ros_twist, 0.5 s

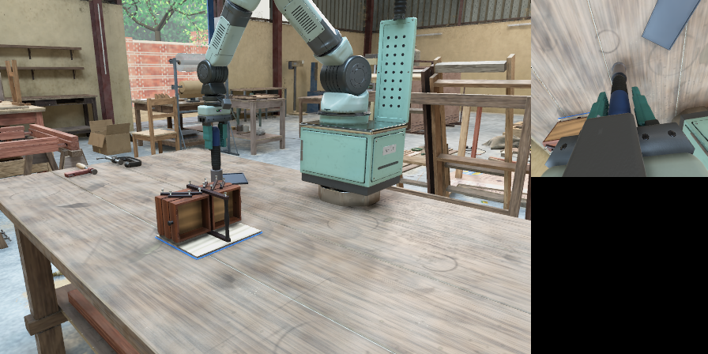R 281 -322 172, 0 0 -100, -100 3 0, 44. Camera 1030 668 389, -68 -69 -26, -71 70 -1

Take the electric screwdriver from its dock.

twist: {linear: {x: 0.000, y: 0.000, z: -0.008}, angular: {x: 0.00, y: 0.00, z: 0.00}}
gripper: {position: 0.004}
